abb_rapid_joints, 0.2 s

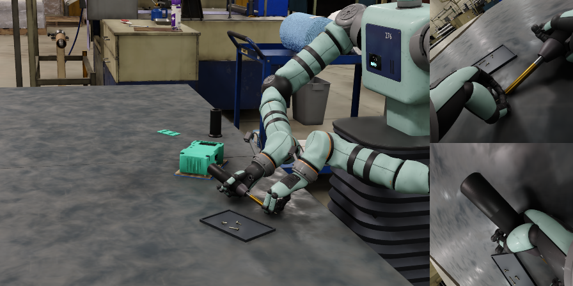R joints 58 14 -83 78 8 -65 -89, 543 82 41, 86 51 8, 19 -17 -97, 0, tips 13 47 98, 20 42 104, 4 29 100. L joints 17 32 -40 114 21 -94 116, 440 164 -5, 17 -22 -96, -86 -51 -4, 0, tips 15 -34 88, 16 -45 90, 5 -37 57. Torso joints 247. Base. Camera 919 1483 566, -24 -93 -27, -97 24 3
T_ROB_R: MoveAbsJ [58.1,14.1,-82.8,78.0,7.6,-65.0,-88.9], vmax, fine, tool0;
T_ROB_R: g_MoveTo 0.0;
T_ROB_R: Set_thumb [13.2,47.0,98.4];
T_ROB_R: Set_index [19.7,41.6,104.4];
T_ROB_R: Set_middle [3.8,28.7,100.3];
T_ROB_L: MoveAbsJ [16.8,31.9,-40.3,113.7,21.2,-93.8,116.5], vmax, fine, tool0;
T_ROB_L: g_MoveTo 0.0;
T_ROB_L: Set_thumb [15.2,-33.8,88.1];
T_ROB_L: Set_index [15.9,-45.4,90.0];
T_ROB_L: Set_middle [5.2,-36.8,57.1];
Set_torso [246.9];
Set_base [0.0,0.0,0.0];

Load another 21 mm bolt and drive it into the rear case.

T_ROB_R: MoveAbsJ [57.6,13.3,-82.6,77.6,7.0,-65.5,-88.3], vmax, fine, tool0;
T_ROB_R: Set_thumb [13.1,39.2,102.3];
T_ROB_R: Set_index [17.8,35.5,102.1];
T_ROB_R: Set_middle [4.7,36.1,104.0];
T_ROB_L: MoveAbsJ [16.9,31.9,-40.5,113.1,20.9,-93.2,116.6], vmax, fine, tool0;
T_ROB_L: Set_thumb [15.3,-34.9,88.8];
T_ROB_L: Set_index [16.0,-44.1,89.8];
T_ROB_L: Set_middle [5.1,-36.8,57.7];
Set_base [0.0,0.1,0.0];
